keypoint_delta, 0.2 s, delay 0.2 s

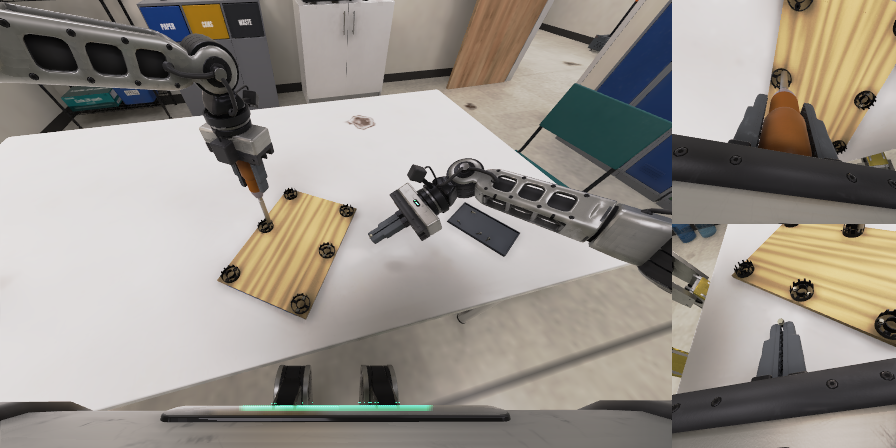R 87 401 280, -80 52 -29, -35 0 94, 2. L -173 317 358, 1 100 -1, 92 -1 -39, 37. Base. Head 0 52. Camera 465, 0 79 62, 100 0 0

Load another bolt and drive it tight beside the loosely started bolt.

R500500500498500504501500496 L501502499490500503508500496 B500500500 E500499
